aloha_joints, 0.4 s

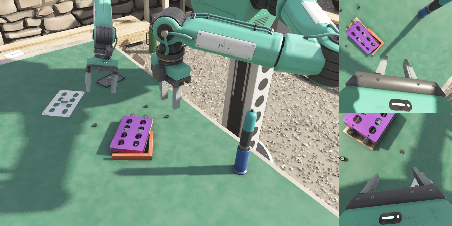R joints 70 48 -95 110 -122 47 -20, 582 -142 854, 35 38 -86, 93 -6 35, 97. L joints 83 56 -77 107 88 -98 51, 561 301 1041, -1 -1 -100, 0 100 -1, 44. Torso joints 667. Base. Camera 975 886 1527, -46 -66 -59, -82 57 0
[1.448, 0.979, -1.347, 1.869, 1.539, -1.702, 0.883, 0.40, 1.218, 0.843, -1.650, 1.914, -2.127, 0.826, -0.356, 0.88, 0.667, 0.000, 0.000, 0.000]

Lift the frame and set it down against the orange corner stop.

[1.447, 0.978, -1.348, 1.869, 1.537, -1.701, 0.883, 0.40, 0.865, 0.825, -1.437, 2.089, -2.664, 0.746, 0.357, 0.88, 0.668, 0.000, 0.000, 0.000]
